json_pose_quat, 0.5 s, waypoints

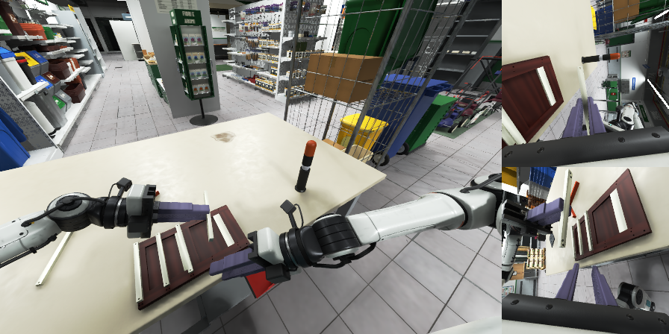R 322 -2 102, 22 79 -57, -11 -56 -82, 30. L 456 20 154, 0 -94 -35, 7 -35 93, 12. Base. Head -16 38. Camera 153 -24 525, 76 -22 -61, -27 -96 0
{"right": {"position": [0.322, -0.002, 0.102], "rotation": [0.460, -0.879, 0.100, -0.073], "gripper": 0.030}, "left": {"position": [0.456, 0.020, 0.154], "rotation": [0.570, 0.821, 0.028, -0.018], "gripper": 0.012}, "base": [0.000, 0.000, 0.000], "head": [-0.278, 0.662]}

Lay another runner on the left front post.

{"right": {"position": [0.322, -0.003, 0.102], "rotation": [0.459, -0.880, 0.100, -0.072]}, "left": {"position": [0.464, 0.029, 0.104], "rotation": [0.300, 0.951, 0.076, -0.024], "gripper": 0.000}, "head": [-0.275, 0.662]}
